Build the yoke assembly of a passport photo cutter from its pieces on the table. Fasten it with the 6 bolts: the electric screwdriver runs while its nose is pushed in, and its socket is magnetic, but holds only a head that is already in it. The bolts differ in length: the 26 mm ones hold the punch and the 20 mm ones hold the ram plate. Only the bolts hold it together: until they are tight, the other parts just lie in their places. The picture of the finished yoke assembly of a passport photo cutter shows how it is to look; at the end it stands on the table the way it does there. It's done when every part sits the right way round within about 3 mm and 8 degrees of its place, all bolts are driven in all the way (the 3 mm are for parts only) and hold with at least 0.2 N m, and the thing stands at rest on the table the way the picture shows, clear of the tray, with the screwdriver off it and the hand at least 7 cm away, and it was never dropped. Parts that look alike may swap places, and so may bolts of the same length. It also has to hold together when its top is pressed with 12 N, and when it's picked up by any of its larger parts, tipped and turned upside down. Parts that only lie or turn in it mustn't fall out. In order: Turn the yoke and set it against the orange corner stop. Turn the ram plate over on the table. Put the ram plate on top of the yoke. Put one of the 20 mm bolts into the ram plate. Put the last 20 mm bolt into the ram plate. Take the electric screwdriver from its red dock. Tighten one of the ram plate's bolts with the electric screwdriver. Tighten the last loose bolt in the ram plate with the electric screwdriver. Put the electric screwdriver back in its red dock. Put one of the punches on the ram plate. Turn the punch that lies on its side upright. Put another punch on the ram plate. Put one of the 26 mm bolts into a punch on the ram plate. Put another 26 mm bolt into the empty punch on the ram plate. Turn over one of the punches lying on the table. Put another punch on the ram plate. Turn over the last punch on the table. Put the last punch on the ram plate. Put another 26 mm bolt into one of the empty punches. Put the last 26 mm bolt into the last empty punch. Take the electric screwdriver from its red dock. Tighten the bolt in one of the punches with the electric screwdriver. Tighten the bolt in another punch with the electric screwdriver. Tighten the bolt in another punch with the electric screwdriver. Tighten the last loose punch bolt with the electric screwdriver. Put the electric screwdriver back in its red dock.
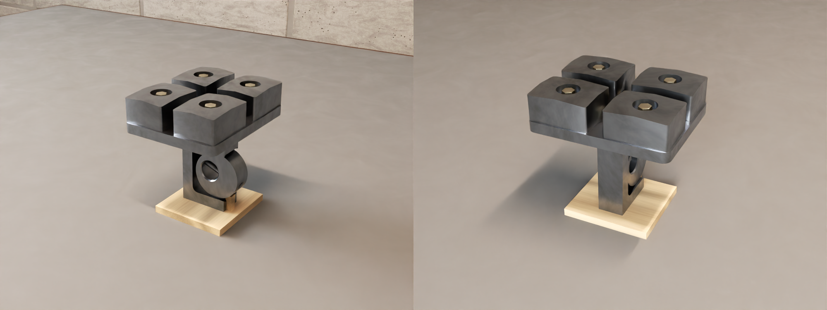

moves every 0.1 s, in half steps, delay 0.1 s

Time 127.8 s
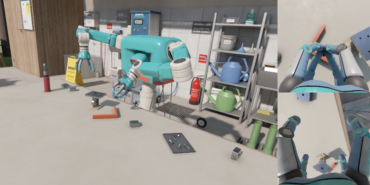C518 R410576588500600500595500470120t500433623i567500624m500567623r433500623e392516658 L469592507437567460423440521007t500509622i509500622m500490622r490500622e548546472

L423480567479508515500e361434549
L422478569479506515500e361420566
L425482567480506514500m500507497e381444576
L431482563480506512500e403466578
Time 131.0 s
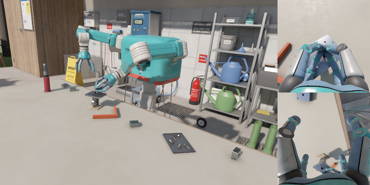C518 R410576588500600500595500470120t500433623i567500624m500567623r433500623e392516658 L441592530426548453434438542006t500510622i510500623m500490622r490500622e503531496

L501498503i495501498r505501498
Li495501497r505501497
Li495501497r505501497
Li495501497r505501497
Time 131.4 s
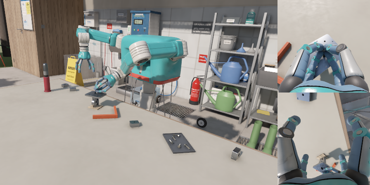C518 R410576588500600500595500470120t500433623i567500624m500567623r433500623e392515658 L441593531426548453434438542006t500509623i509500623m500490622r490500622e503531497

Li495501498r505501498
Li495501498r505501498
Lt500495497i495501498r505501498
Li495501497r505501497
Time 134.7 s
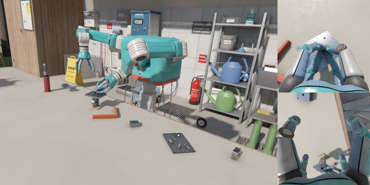C518 R410576588500600500595500470120t500433623i567500624m500567623r433500623e392516658 L443594532426548453434438542007t500510623i510500623m500489623r489500623e500528499

Lt500504500i504500500m500496500r496500500
Lr497500500
Li503500500m500498500
Lt500502500i502500500
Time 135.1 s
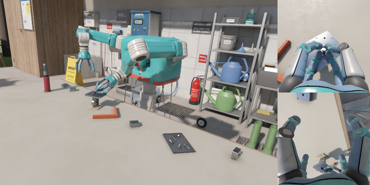C518 R410576588500600500595500470120t500433623i567500624m500567623r433500623e392516658 L443594532426548453434438542014t500513623i513500623m500486623r486500623e500528499

L502496501t500501500m500499500
L503496503
L507494505r499500500
L509492505
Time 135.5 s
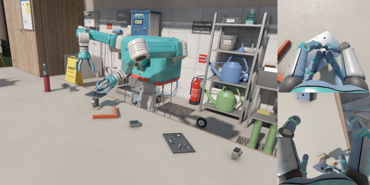C518 R410576588500600500595500470120t500433623i567500624m500567623r433500623e392516658 L443594532426548453434438542016t500514623i515500623m500486623r486500623e500528499

L509486505
L509478505
L507470505t500501500
L507466503
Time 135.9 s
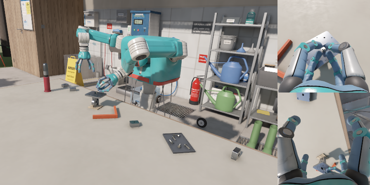C518 R410576588500600500595500470120t500433623i567500624m500567623r433500623e392516658 L445591533426548453434438542016t500514623i515500623m500485623r485500623e501527499

L507468503e503474499
L503478503
hold
hold
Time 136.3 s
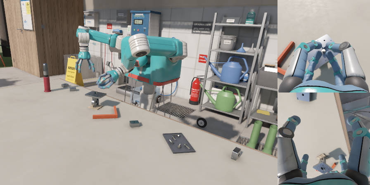C518 R410576588500600500595500470120t500433623i567500624m500567623r433500623e392516658 L446586534426548453434438542017t500515623i515500623m500485623r485500623e501523499

hold
hold
hold
hold
L502496501
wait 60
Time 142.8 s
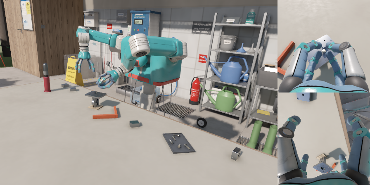C518 R410576588500600500595500470120t500433623i567500624m500567623r433500623e392516658 L446586533426548453434438542017t500515623i515500623m500485623r485500623e501522499

hold
hold
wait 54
L503494499
L511488494500502496500
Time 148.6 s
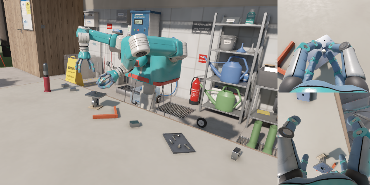C518 R410576588500600500595500470120t500433623i567500624m500567623r433500623e392516658 L446586533426548453434438542017t500515623i515500623m500485623r485500623e501522499

L522484483495504490500
L540492462490510481500
L558502445489516472500
L568508436487520467500e566450451
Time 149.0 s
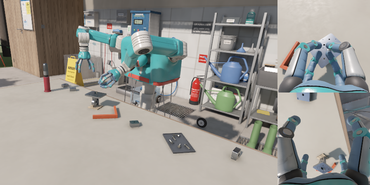C518 R410576588500600500595500470120t500433623i567500624m500567623r433500623e392516658 L450585529428552454431445547017t500515623i515500623m500485623r485500623e506518495

L572510436485522466500
L573510434488522465500
L573512432488524465500e590450462
L573510432490526466500
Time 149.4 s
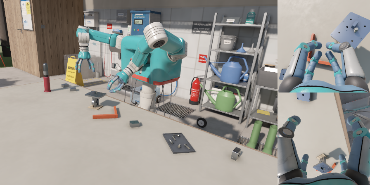C518 R410576588500600500595500470120t500433623i567500624m500567623r433500623e392516658 L466588515436565459428468562017t500515623i515500623m500485623r485500623e522508484

L573508434490526466500e607468468
L573508432491526469500e621490463
L573510432491528469500e630506469
L573508432493530469500e632508480
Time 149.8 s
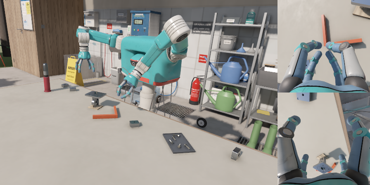C518 R410576588500600500595500470120t500433623i567500624m500567623r433500623e392516658 L482591501446577466437490577017t500515623i515500623m500485623r485500623e545501477

L571506433494532470500e627508493
L572506431494532470500e616510504
L572510429494534470500e605516511
L573510427496536471500e595518515
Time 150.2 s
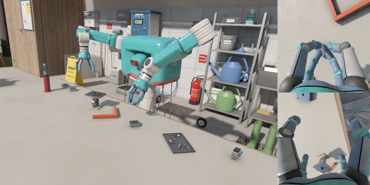C518 R410576588500600500595500470120t500433623i567500624m500567623r433500623e392516658 L498594486457587473455506589017t500515623i515500623m500485623r485500623e573503475

L573510427497536473500e583520517
L572512431497536473500
L571510433499536474500e550516515
L570508430502536473500
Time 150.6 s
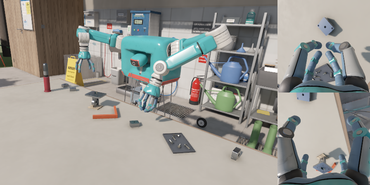C518 R410576588500600500595500470120t500433623i567500624m500567623r433500623e392516658 L514597471470594481482513597017t500515623i515500623m500485623r485500623e591507479

L572510429504538474500
L571510433505538476500
L573510434504538478500
L573508434506538479500
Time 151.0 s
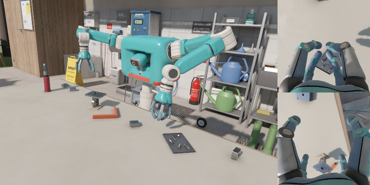C518 R410576588500600500595500470120t500433623i567500624m500567623r433500623e392516658 L530600456484598491511511599017t500515623i515500623m500485623r485500623e597509481

L569508439508538479500
L557518447506532483500
L542526458505524487500
L524530477503514493500
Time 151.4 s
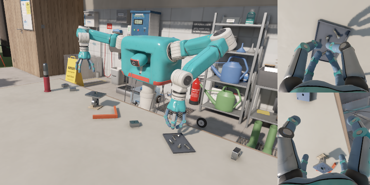C518 R410576588500600500595500470120t500433623i567500624m500567623r433500623e392516658 L545603443496600499537503593017t500515623i515500623m500485623r485500623e596511480

L507526494
L502514501
hold
hold
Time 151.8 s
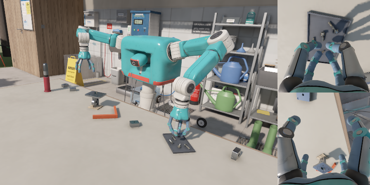C518 R410576588500600500595500470120t500433623i567500624m500567623r433500623e392516658 L548609440500600500543500590017t500515623i515500623m500485623r485500623e593513478

hold
hold
hold
hold
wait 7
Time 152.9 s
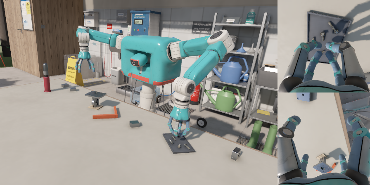C518 R410576588500600500595500470120t500433623i567500624m500567623r433500623e392516658 L548609440500600500542500591017t500515623i515500623m500485623r485500623e593513478

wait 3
L497500507
L492506516
L489514524
L487520527
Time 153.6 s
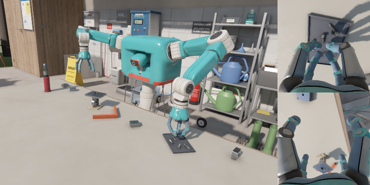C518 R410576588500600500595500470120t500433623i567500624m500567623r433500623e392516658 L547610441499600500542500591017t500515623i515500623m500485623r485500623e593513478

L491520522
L498518512
L501514503500498500500
L503508499
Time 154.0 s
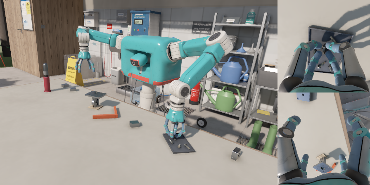C518 R410576588500600500595500470120t500433623i567500624m500567623r433500623e392516658 L545615446500600500542500591017t500515623i515500623m500485623r485500623e591515477

L502504501
hold
L500500500
L498500499
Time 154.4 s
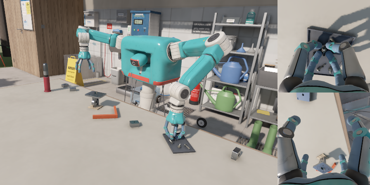C518 R410576588500600500595500470120t500433623i567500624m500567623r433500623e392516658 L545616446500600500542500591017t500515623i515500623m500485623r485500623e590515477

L498498499i501500500
L496496500
L494494500
L496494500500498500500
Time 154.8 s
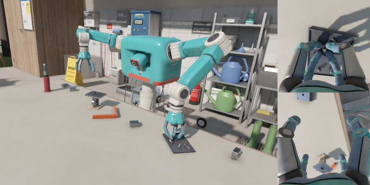C518 R410576588500600500595500470120t500433623i567500624m500567623r433500623e392516658 L544616445500600500542500591017t500515623i515500623m500485623r485500623e590515476

L500494500500494500500
L504496501500492500500
L506500502500494500500
L506504502
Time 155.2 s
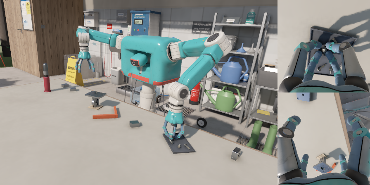C518 R410576588500600500595500470120t500433623i567500624m500567623r433500623e392516658 L544616445500600500538500593017t500515623i515500623m500485623r485500623e590515476

Lt500496500i495500500m500504500r504500500
L502502501i496500500
L502504501t500496500i496500500m500504500r504500500
Lt500496500i495500500m500504500r504500500
